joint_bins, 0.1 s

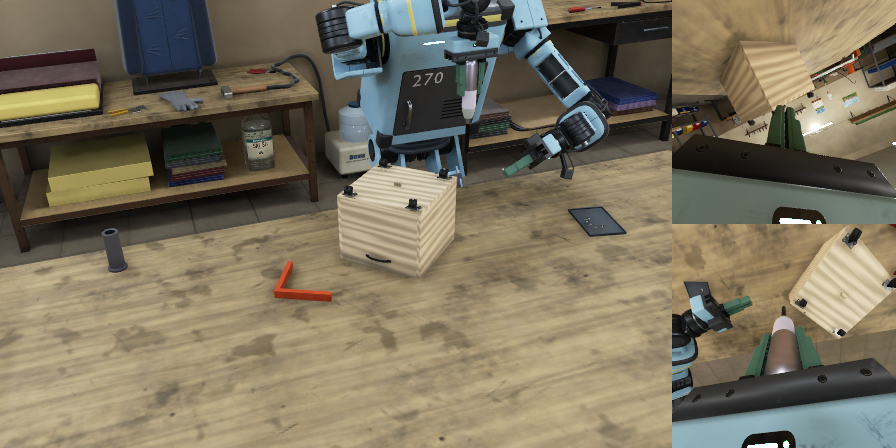R joints 132 27 -86 92 109 -102 66, 479 -111 1157, 0 0 -100, 3 -100 0, 32. L joints 60 29 -47 98 95 -50 90, 504 -4 941, 11 -93 -34, 79 -13 61, 2. Torso joints 448. Base. Camera 1840 -810 1622, -85 23 -47, 28 96 -5

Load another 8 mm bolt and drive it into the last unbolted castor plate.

128 120 128 121 127 128 129 0 127 124 128 128 132 133 157 0 127 128 128 128
